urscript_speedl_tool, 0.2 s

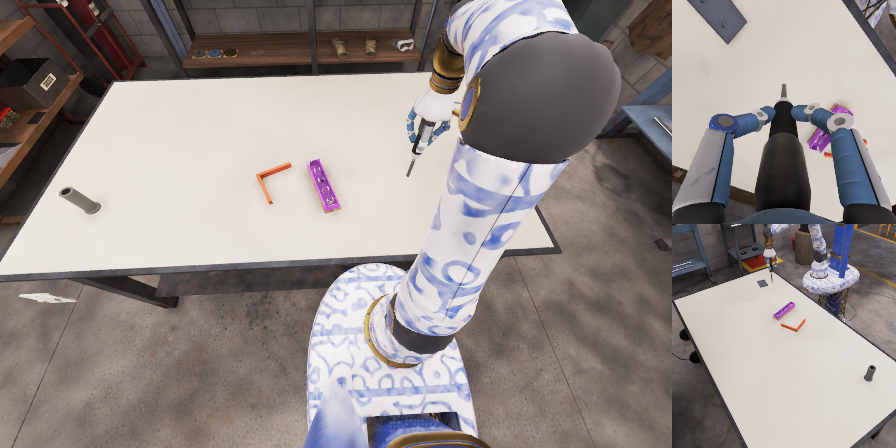R 217 451 487, -1 100 1, -98 0 -21, 23, tips 0 -20 147, 18 8 146, -16 10 146. Base. Camera 700, 0 88 48, 100 0 0

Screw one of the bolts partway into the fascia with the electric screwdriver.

speedl(in_tool([0.029, -0.195, -0.003, -0.03, 0.00, 0.07]), a=5)
rq_move(241)
set_thumb([0.000, 0.000, 0.000])
set_index([0.000, 0.000, 0.000])
set_middle([0.000, 0.000, 0.000])
set_base([0.000, 0.000, 0.00])
